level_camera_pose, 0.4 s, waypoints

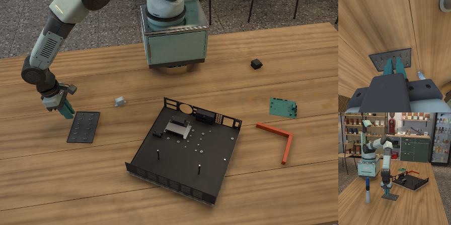R -391 830 701, 21 98 -1, 4 0 100, 12. Camera 892, -2 76 64, 100 2 0
R402708425521598499504500600012

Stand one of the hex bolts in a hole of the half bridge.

R402708425521598499505500600012
